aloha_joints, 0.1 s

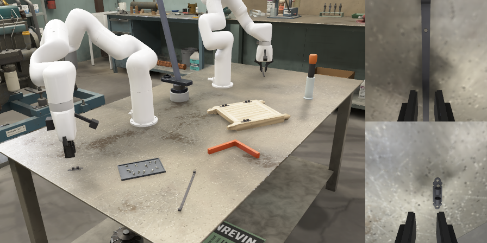R joints 22 -56 -95 129 -65 66 -85, 139 -762 73, 0 0 -100, 77 -64 0, 22. L joints 24 -29 -107 143 -47 38 76, 136 708 35, 0 0 -100, -87 -50 0, 18. Camera 1088 -1303 596, -58 71 -39, 78 62 -3
[0.411, -0.498, -1.860, 2.500, -0.829, 0.670, 1.319, 0.20, 0.387, -0.982, -1.652, 2.252, -1.130, 1.157, -1.492, 0.25]

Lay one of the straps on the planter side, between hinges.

[0.443, -0.505, -1.900, 2.502, -0.855, 0.650, 1.337, 0.20, 0.386, -0.983, -1.652, 2.252, -1.130, 1.156, -1.492, 0.25]
